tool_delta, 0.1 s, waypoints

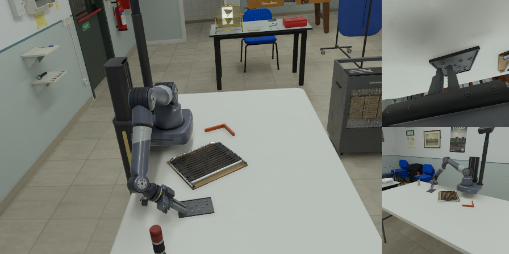R -128 958 1060, 70 71 8, -11 0 99, 11. Base. Camera 986, -5 48 88, 100 10 0

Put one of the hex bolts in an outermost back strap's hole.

R504500503 B500501500
